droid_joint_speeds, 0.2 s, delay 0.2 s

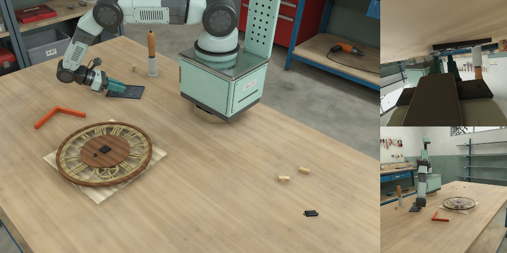R joints 45 83 -6 65 -11 93 -14, 205 -359 35, -76 46 -45, -51 -86 0, 21. Camera 889 698 791, -57 -54 -62, -70 71 2

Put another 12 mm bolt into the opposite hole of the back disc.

[0.01, 0.06, 0.00, -0.07, 0.00, 0.00, 0.00, 0.83]
